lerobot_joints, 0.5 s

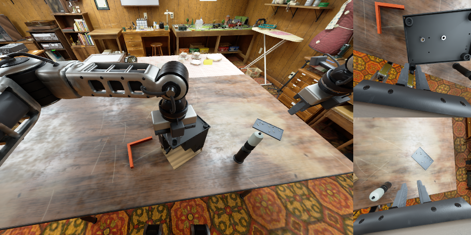R joints 127 82 -122 113 -101 82 16, 427 -423 285, 30 -16 -94, 22 -95 23, 27. L joints 89 18 -89 113 -90 91 110, 336 7 234, 0 0 -100, 26 -97 0, 18. Torso joints 446. Base. Head 0 46. Camera 121 0 560, 70 0 -72, 0 -100 0
{"right_j1.pos": 127.1, "right_j2.pos": 81.9, "right_j3.pos": -122.2, "right_j4.pos": 112.9, "right_j5.pos": -100.6, "right_j6.pos": 81.8, "right_j7.pos": 15.7, "right_grip.pos": 24, "left_j1.pos": 89.4, "left_j2.pos": 17.9, "left_j3.pos": -88.9, "left_j4.pos": 112.6, "left_j5.pos": -90.1, "left_j6.pos": 91.0, "left_j7.pos": 109.8, "left_grip.pos": 16, "t1.pos": 446.0, "forward.pos": 0.0, "left.pos": 0.0, "turn_left.pos": 0.0, "pan.pos": 0.0, "tilt.pos": 45.9}

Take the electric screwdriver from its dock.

{"right_j1.pos": 127.1, "right_j2.pos": 81.9, "right_j3.pos": -122.2, "right_j4.pos": 112.9, "right_j5.pos": -100.6, "right_j6.pos": 81.8, "right_j7.pos": 15.6, "right_grip.pos": 24, "left_j1.pos": 87.8, "left_j2.pos": 18.2, "left_j3.pos": -90.4, "left_j4.pos": 111.3, "left_j5.pos": -92.3, "left_j6.pos": 89.7, "left_j7.pos": 108.2, "left_grip.pos": 11, "t1.pos": 446.0, "forward.pos": -0.1, "left.pos": 0.0, "turn_left.pos": 0.0, "pan.pos": 0.0, "tilt.pos": 45.9}
